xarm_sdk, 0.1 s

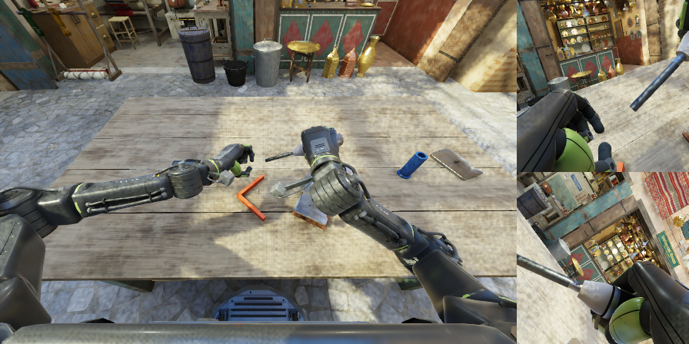R 478 -148 219, 63 -28 -73, 78 21 60, 0, tips 15 41 122, 21 47 124, 5 48 122, -12 47 122, -27 88 110. L 487 20 136, 27 -58 -77, -87 19 -45, 5, tips 17 -32 107, 18 -61 108, 7 -43 74, -10 -40 66, -22 -39 60. Base. Head 0 50. Camera 99 1 566, 64 0 -77, 0 -100 0
right.set_servo_cartesian([478.3, -148.1, 218.5, 140.6, 20.3, 89.0])
right.set_gripper_position(0)
right.move_thumb(14.7, 40.7, 122.3)
right.move_index(20.9, 47.3, 123.9)
right.move_middle(4.6, 47.7, 121.7)
right.move_ring(-12.0, 47.3, 121.9)
right.move_little(-27.4, 88.2, 109.5)
left.set_servo_cartesian([487.2, 20.2, 136.3, -150.1, -26.9, -117.1])
left.set_gripper_position(41)
left.move_thumb(17.3, -32.4, 106.7)
left.move_index(17.9, -61.0, 108.0)
left.move_middle(6.6, -43.0, 74.0)
left.move_ring(-10.2, -40.5, 65.6)
left.move_little(-21.6, -39.1, 59.6)
base.move(0.0, 0.0, 0.0)
head.move(0.0, 50.0)

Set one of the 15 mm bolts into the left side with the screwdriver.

right.set_servo_cartesian([488.0, -166.6, 238.2, 140.4, 27.8, 93.9])
right.move_thumb(23.5, 63.8, 112.2)
right.move_index(18.3, 24.4, 110.3)
right.move_middle(4.9, 46.4, 121.1)
right.move_little(-27.1, 88.4, 109.5)
left.set_servo_cartesian([485.2, 14.9, 121.9, -155.7, -20.5, -118.9])
left.set_gripper_position(36)
left.move_thumb(17.4, -32.4, 106.7)
left.move_index(18.2, -61.6, 108.2)
left.move_middle(6.6, -43.1, 74.2)
left.move_ring(-10.2, -40.4, 65.6)
left.move_little(-21.4, -39.1, 59.7)
base.move(0.0, 0.1, 0.0)
